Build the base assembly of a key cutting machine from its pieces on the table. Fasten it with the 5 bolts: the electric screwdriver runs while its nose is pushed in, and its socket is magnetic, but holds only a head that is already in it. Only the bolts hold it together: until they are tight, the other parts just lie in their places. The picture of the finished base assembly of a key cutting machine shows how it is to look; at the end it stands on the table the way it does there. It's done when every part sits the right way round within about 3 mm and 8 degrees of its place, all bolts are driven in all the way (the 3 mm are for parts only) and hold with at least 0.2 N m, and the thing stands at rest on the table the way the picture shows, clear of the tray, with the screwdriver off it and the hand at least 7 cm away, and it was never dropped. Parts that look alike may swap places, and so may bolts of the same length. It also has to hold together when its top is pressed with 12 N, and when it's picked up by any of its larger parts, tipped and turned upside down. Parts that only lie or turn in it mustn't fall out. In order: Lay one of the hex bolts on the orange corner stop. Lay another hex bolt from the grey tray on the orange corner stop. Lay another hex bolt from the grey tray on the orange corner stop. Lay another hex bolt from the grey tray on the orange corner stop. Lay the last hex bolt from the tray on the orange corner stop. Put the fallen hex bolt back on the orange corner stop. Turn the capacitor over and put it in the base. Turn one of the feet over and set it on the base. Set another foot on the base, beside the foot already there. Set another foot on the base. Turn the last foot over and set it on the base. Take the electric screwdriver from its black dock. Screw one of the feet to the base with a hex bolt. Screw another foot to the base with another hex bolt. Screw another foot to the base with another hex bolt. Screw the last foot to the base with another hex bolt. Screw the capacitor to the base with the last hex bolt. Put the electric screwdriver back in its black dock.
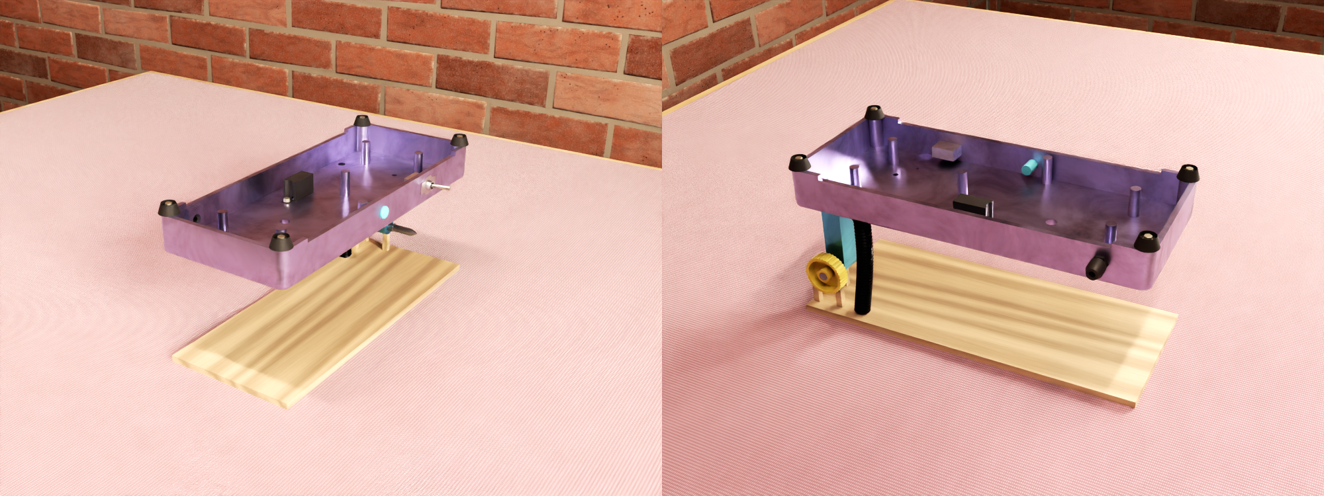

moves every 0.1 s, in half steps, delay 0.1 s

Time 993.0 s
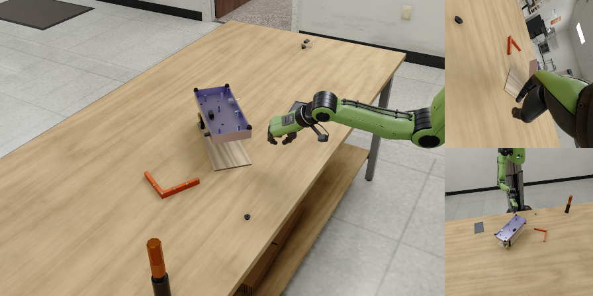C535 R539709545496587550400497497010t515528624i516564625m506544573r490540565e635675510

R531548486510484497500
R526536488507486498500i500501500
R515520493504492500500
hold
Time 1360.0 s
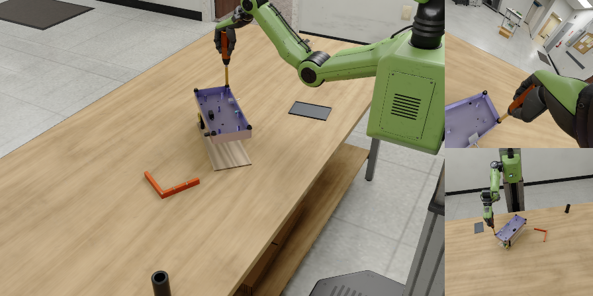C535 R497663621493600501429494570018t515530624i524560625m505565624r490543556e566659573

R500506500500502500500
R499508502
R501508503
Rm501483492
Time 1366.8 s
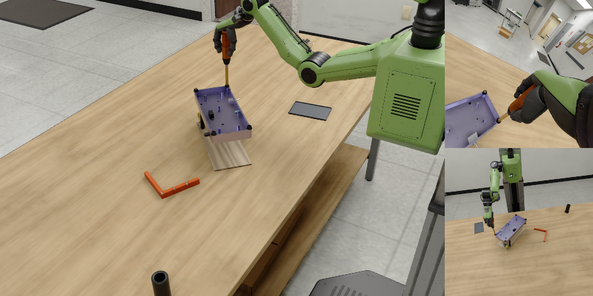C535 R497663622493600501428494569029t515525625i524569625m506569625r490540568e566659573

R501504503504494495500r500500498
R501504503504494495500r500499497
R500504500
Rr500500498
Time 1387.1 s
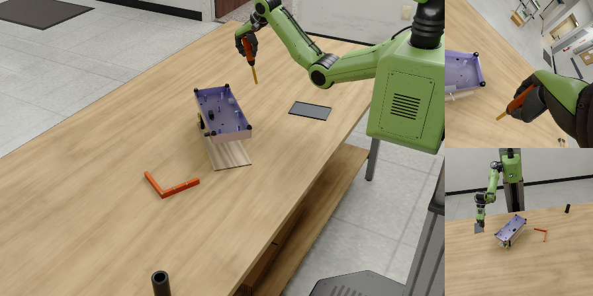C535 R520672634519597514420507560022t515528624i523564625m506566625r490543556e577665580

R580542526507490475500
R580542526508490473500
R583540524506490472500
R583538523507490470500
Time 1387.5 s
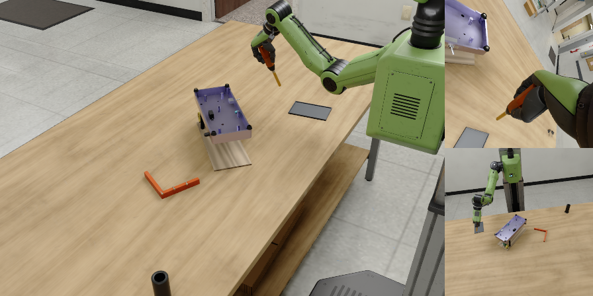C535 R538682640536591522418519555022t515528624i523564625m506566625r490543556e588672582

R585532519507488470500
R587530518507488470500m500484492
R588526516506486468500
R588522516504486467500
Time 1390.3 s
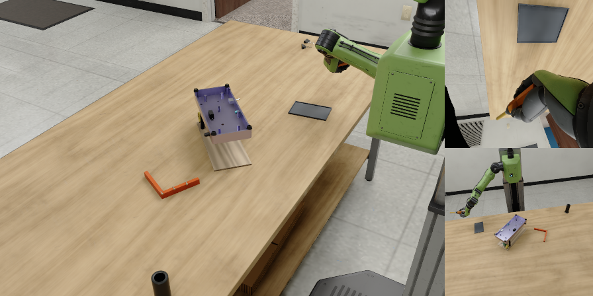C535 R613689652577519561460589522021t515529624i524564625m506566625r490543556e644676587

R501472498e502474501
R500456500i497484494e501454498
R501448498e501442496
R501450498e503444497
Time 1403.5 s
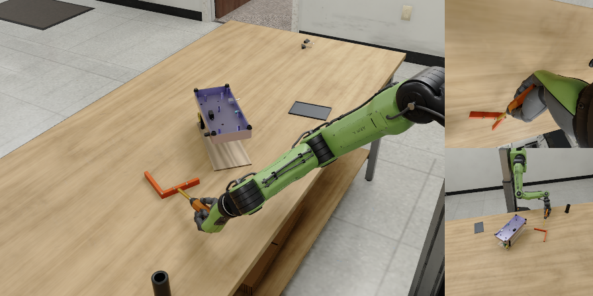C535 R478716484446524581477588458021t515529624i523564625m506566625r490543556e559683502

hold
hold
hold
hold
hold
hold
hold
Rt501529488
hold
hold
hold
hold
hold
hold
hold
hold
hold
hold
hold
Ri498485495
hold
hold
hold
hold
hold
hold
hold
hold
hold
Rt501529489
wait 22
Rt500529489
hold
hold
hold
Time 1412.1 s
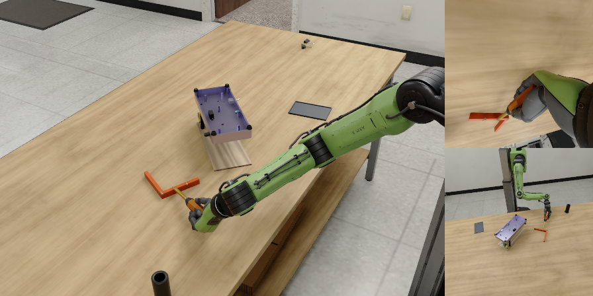C535 R474720488449524583475588459021t515529624i523564625m506567625r490543556e558682501

hold
hold
hold
R501498498
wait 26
R500498500
R499498502
R497498501499500502500
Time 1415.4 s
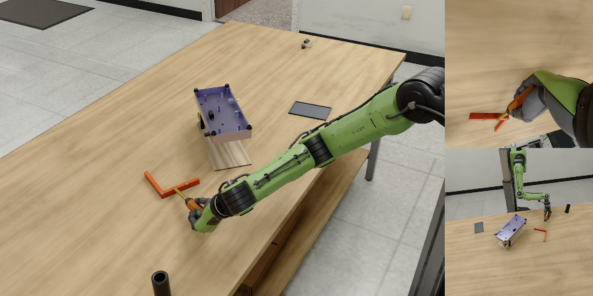C535 R473720489449524583475588459021t515529624i523564625m506567625r490543556e558682501

R497500501
R499500502
R499500502
R500500500
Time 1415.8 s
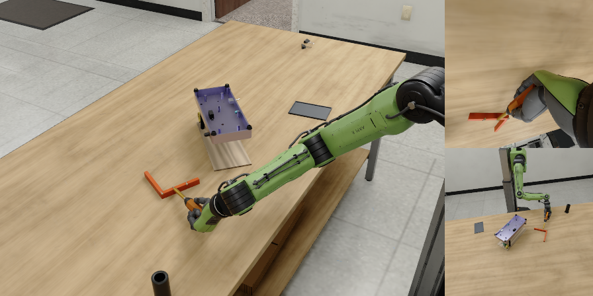C535 R473720489449524582474587459021t515529624i523564625m506567625r490543556e558682502

R500500500
R500502500
hold
R499500502
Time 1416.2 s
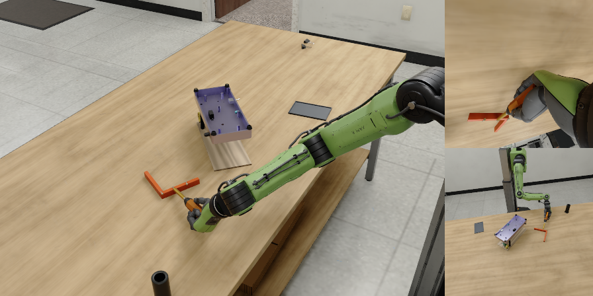C535 R473721489449524582474587458021t515529624i523564625m506567625r490543556e558682502

hold
hold
hold
hold
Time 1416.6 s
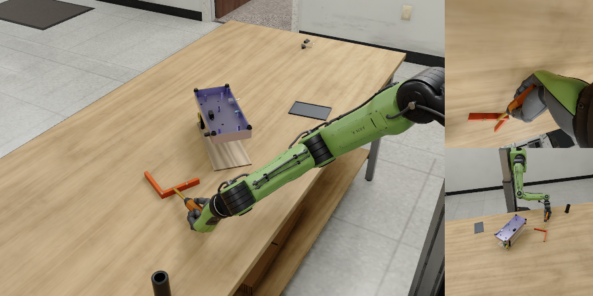C535 R473721489449524582474587459021t515529624i523564625m506567625r490543556e558682502

hold
hold
hold
hold
hold
Rt502529489
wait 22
R499500504499500502500
R498502506499500504500
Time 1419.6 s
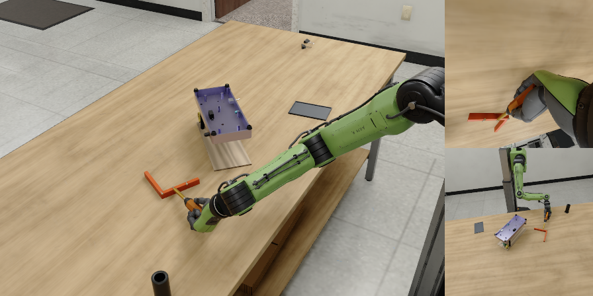C535 R473721489449524582474587458021t515529624i523564625m506566625r490543556e558682502

R496502505499500504500
R496502505
R495502507499502502500
hold
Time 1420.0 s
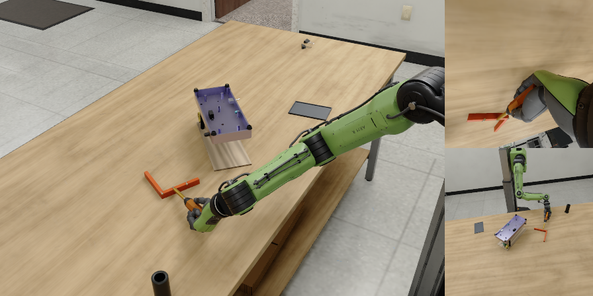C535 R473721489448524582472586457021t515529624i523564625m506567625r490543556e558682503

R495502507
hold
R497502509499500502500
R497504509
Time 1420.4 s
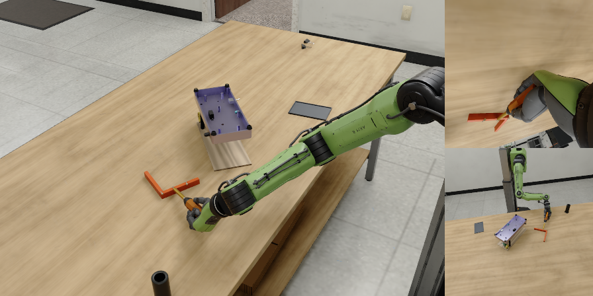C535 R472721490448524582471586457021t515529624i523564625m506567625r490543556e558682503

R495504509
R495504509
hold
hold
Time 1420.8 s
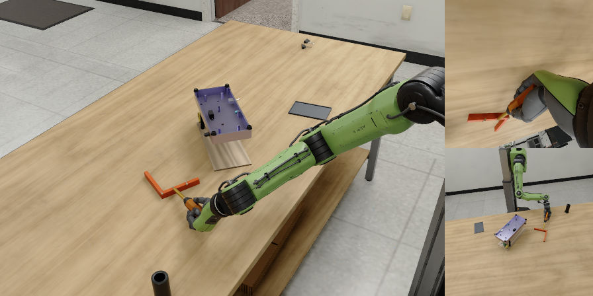C535 R472721490448524582471585457021t515529624i523564625m506567625r490543556e558681503

R495502507
R499502504
R499502502501500498500
hold
R496502505
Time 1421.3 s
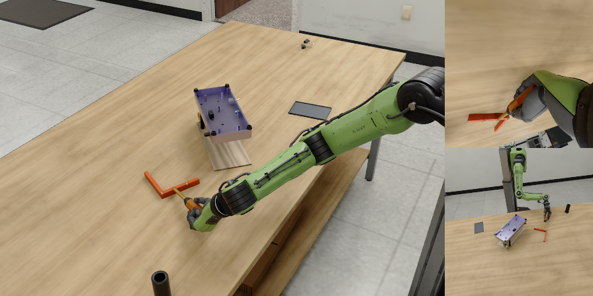C535 R473721490448524582471586457021t515529624i523564625m506566625r490543556e558682503

hold
hold
hold
hold
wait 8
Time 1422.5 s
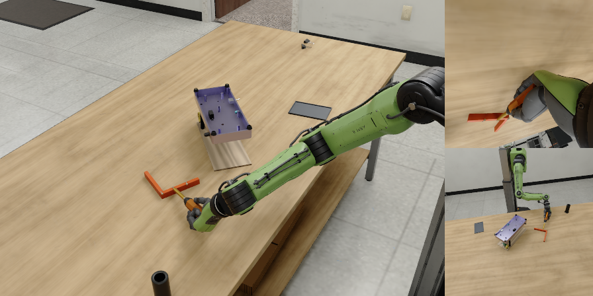C535 R472721490448524582471586457021t515529624i523564625m506566625r490543556e558682503

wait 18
R498502506499502502500
hold
R495502507
hold
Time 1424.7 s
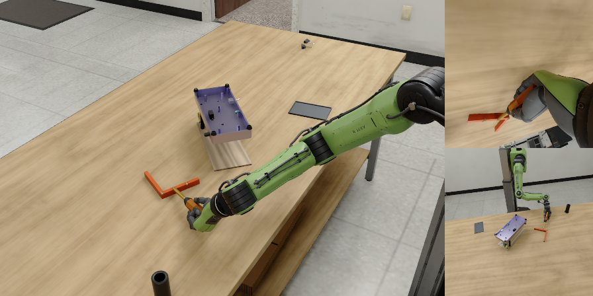C535 R473721490448524582471585457021t515529624i523564625m506567625r490543556e558681503

R495502507
R497500507499500502500
hold
R499500504
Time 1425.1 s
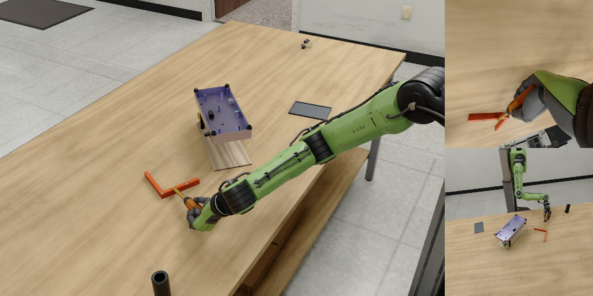C535 R472721490448524582470585456021t515529624i523564625m506567625r490543556e558681504

R497498501500502500500
R497498501
hold
R499498504
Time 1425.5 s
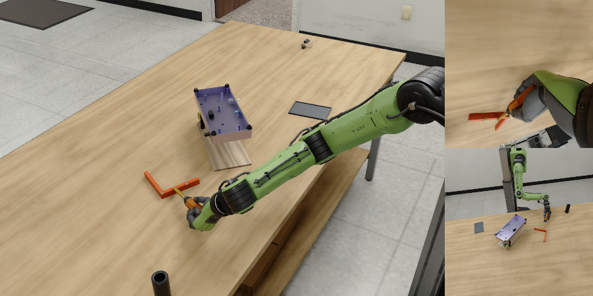C535 R472720490449524582470585457021t515529624i523564625m506567625r490543556e558681504

hold
R497500503499500502500
hold
hold
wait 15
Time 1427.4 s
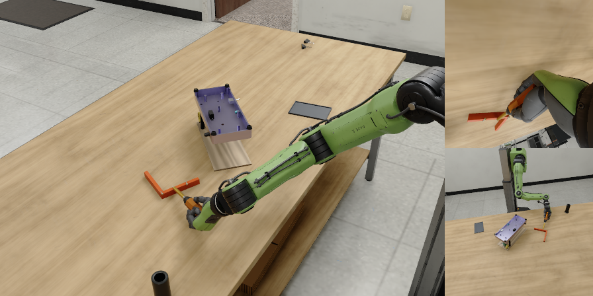C535 R472720490448524582469584456021t515529624i523564625m506566625r490543556e558681504

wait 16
R499498504499500504500
hold
R499496502499500504500m499483492
R499496502
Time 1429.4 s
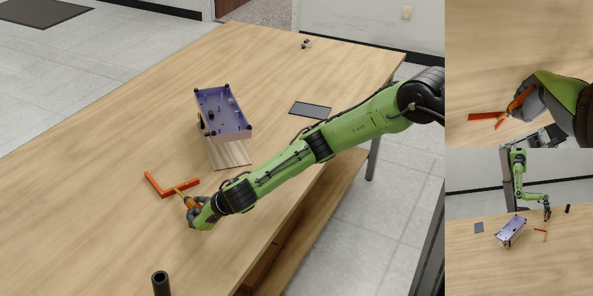C535 R472720490448524582468583455021t515529624i523564625m506567625r490543556e559681504

R499494502499500504500t501529489
R501490498
R502488494
R502488494499500502500
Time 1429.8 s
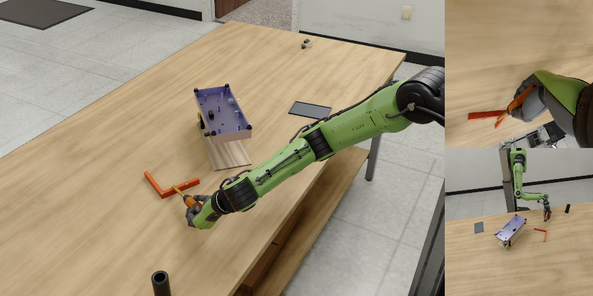C535 R472719490448524582466582455021t515529624i523564625m506566625r490543556e559680506

R504490495
R504492495
R508492490501500498500
R509492486501500496500
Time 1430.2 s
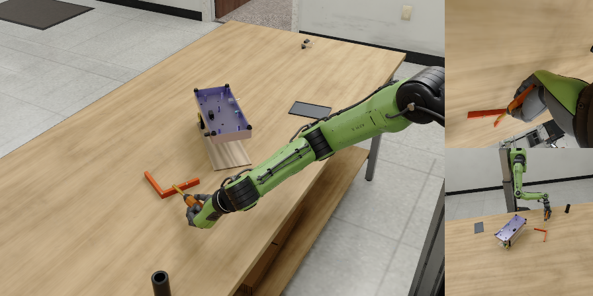C535 R473717489448524582466582454021t515529624i523564625m506566625r490543556e558680506

R509492486501500496500
R509492488503500497500
R509492486504498495500
R508494490
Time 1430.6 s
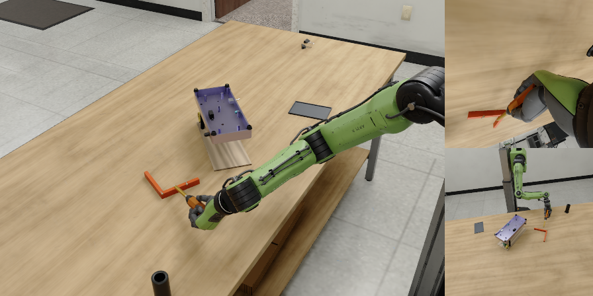C535 R475716486448524582469584455021t515529624i523564625m506566625r490543556e558681504

R504496495
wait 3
R501498498
hold
Rt500529489
hold
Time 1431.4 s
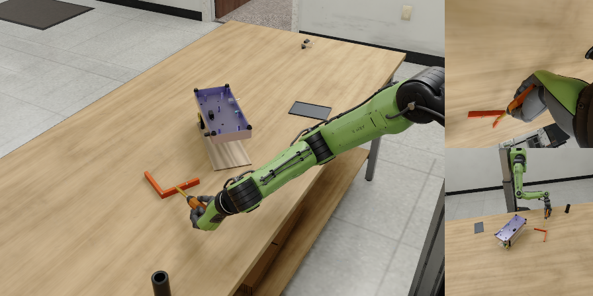C535 R475715485448524582470584456021t515529624i523564625m506566625r490543556e558681503

hold
hold
hold
hold
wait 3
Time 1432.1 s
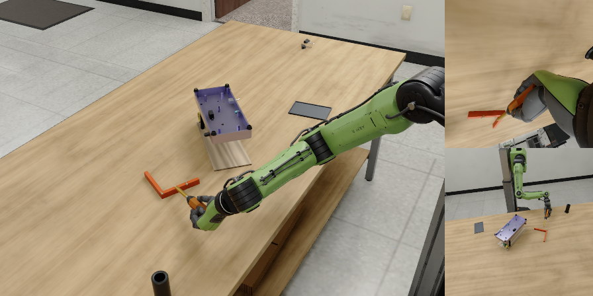C535 R475715485448524582470584456021t515529624i523564625m506566625r490543556e558681503

hold
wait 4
Rm500483493
hold
hold
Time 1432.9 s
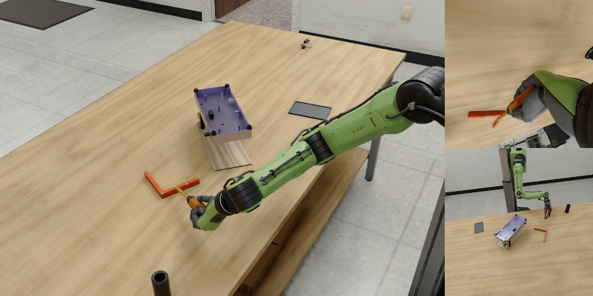C535 R475715485448524582470584456021t515529624i523564625m507567625r490543556e558681503

hold
Rt501529489
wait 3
Rt502529489
hold
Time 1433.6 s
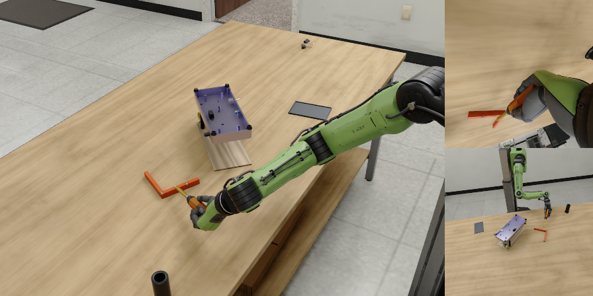C535 R475715485448524582470584456021t515529624i523564625m507567625r490543556e558681503

hold
hold
hold
hold
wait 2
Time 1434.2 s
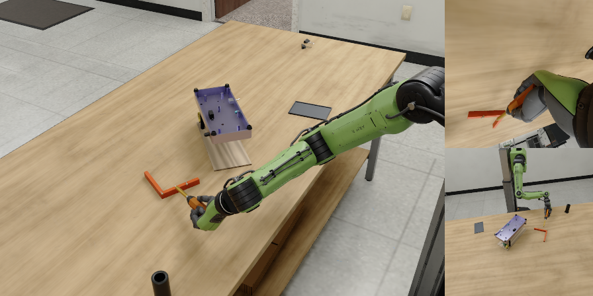C535 R475715485448524582470584456021t515529624i523564625m507567625r490543556e558681503

hold
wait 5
Rt502529489
hold
hold
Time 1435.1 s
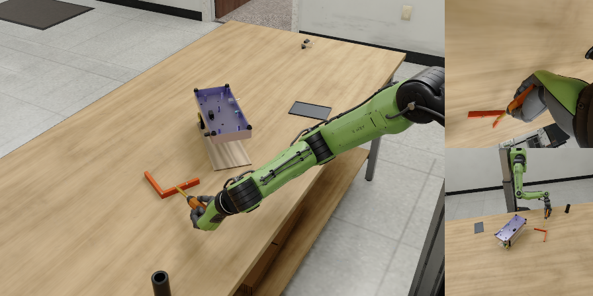C535 R475715485448524582470584456021t515529624i523564625m507567625r490543556e558681503

hold
hold
hold
Rt502529489
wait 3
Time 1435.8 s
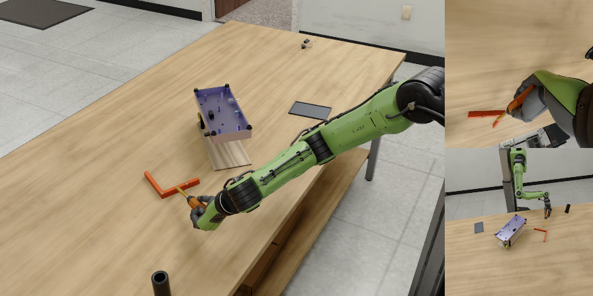C535 R475715485448524582470584456021t515529624i523564625m507566625r490543556e558681503

Ri498486495
hold
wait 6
Rt502529489m498483492
hold
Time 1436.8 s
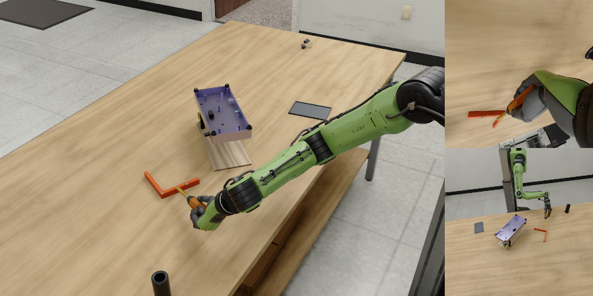C535 R475715485448524582470584456021t516529624i524564625m507566625r490543556e558681503

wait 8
Rt501529489
hold
hold
hold
hold
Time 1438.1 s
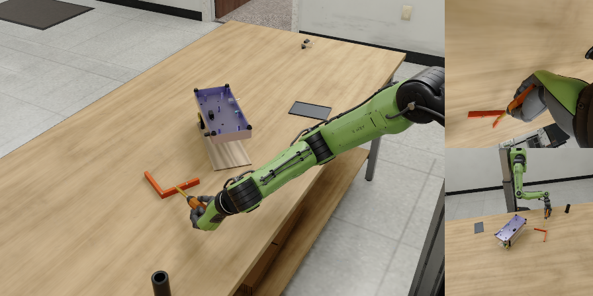C535 R475715485448524582470584456021t516529624i523564625m506566625r490543556e558681503

Rt500529489
hold
hold
hold
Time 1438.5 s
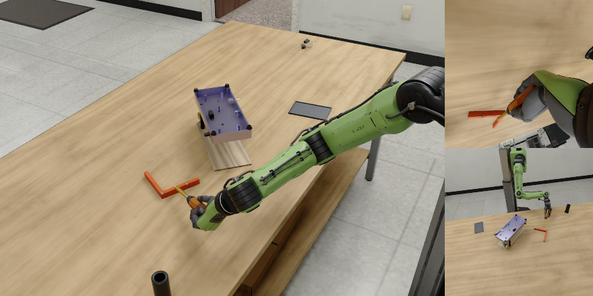C535 R475715485448524582470584456021t516529624i523564625m506566625r490543556e558681503

hold
Rm500483493
hold
Rm499483493
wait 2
